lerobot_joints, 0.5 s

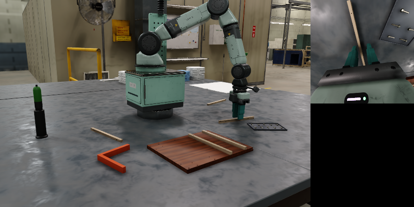R joints -56 57 -12 108 33 18 115, 309 298 29, 0 1 -100, 99 -14 0, 28. Camera 1164 -663 371, -85 48 -22, 50 87 0
{"j1.pos": -55.9, "j2.pos": 56.9, "j3.pos": -11.6, "j4.pos": 107.8, "j5.pos": 33.3, "j6.pos": 18.2, "j7.pos": 115.4, "grip.pos": 30}

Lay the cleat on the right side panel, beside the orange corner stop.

{"j1.pos": -55.0, "j2.pos": 58.5, "j3.pos": -11.3, "j4.pos": 106.4, "j5.pos": 33.4, "j6.pos": 18.0, "j7.pos": 114.8, "grip.pos": 30}
